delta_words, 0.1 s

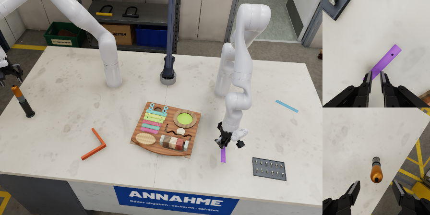R -727 855 917, 0 100 0, -94 0 -34, 70. L 308 1063 693, 0 100 0, -84 0 -54, 19. Camera 1103, 0 75 66, 100 0 0

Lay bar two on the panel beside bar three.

R right 0 L right 2 up 2 away 13 cw 8 close 13
